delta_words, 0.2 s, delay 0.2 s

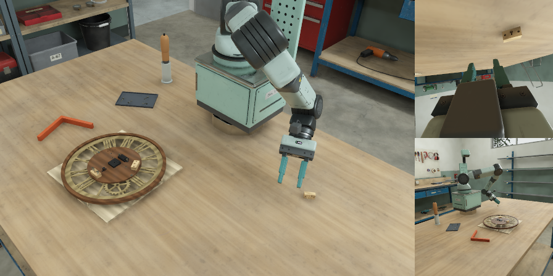R 244 729 744, -25 66 -71, 95 0 -32, 42. Camera 791, 1 62 79, 100 -2 0

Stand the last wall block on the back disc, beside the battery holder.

R right 65 down 18 away 11 tipnear 6 ccw 11 tipleft 1
